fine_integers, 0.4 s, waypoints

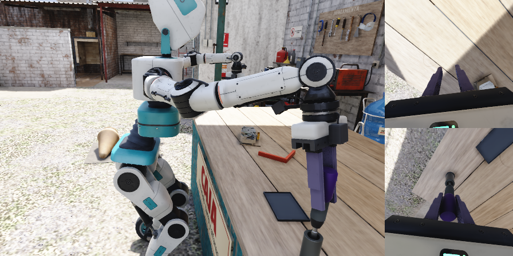R 452 -732 187, 14 -20 -97, 82 57 0, 36. L 478 417 166, 5 2 -100, 81 -59 2, 39. Base. Camera 166 -1172 479, 2 95 -31, 100 -2 3
45205,-73199,18698,13540,25911,-1644,3585,47828,41657,16592,27949,14277,789,3888,0,0,0

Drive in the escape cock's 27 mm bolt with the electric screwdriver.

43917,-73161,26759,13527,25899,-1679,2585,47815,41697,16575,27942,14270,791,3888,-1,5,2
